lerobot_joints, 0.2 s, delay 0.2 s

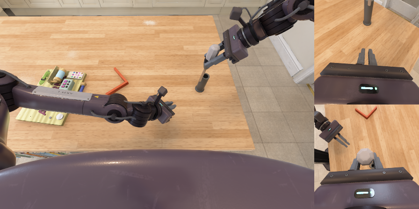R joints 99 65 -94 102 -63 29 51, 512 -193 240, 10 60 -80, 99 -12 4, 34. L joints 69 37 -111 121 -7 -42 -99, 405 -66 76, 49 -59 -65, -77 -64 0, 10. Torso joints 695. Base. Head 0 62. Camera 120 -1 627, 47 0 -89, 0 -100 0
{"right_j1.pos": 99.0, "right_j2.pos": 65.0, "right_j3.pos": -94.3, "right_j4.pos": 101.7, "right_j5.pos": -63.1, "right_j6.pos": 28.5, "right_j7.pos": 51.4, "right_grip.pos": 31, "left_j1.pos": 69.4, "left_j2.pos": 37.5, "left_j3.pos": -110.8, "left_j4.pos": 121.3, "left_j5.pos": -6.6, "left_j6.pos": -42.0, "left_j7.pos": -99.0, "left_grip.pos": 9, "t1.pos": 695.1, "forward.pos": 0.0, "left.pos": 0.0, "turn_left.pos": 0.0, "pan.pos": -0.1, "tilt.pos": 62.0}

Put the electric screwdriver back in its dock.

{"right_j1.pos": 99.0, "right_j2.pos": 68.4, "right_j3.pos": -90.2, "right_j4.pos": 102.9, "right_j5.pos": -62.3, "right_j6.pos": 20.8, "right_j7.pos": 69.0, "right_grip.pos": 22, "left_j1.pos": 69.4, "left_j2.pos": 37.5, "left_j3.pos": -110.9, "left_j4.pos": 121.3, "left_j5.pos": -6.6, "left_j6.pos": -42.0, "left_j7.pos": -99.0, "left_grip.pos": 9, "t1.pos": 695.2, "forward.pos": -0.1, "left.pos": -0.2, "turn_left.pos": 0.0, "pan.pos": 0.0, "tilt.pos": 61.9}
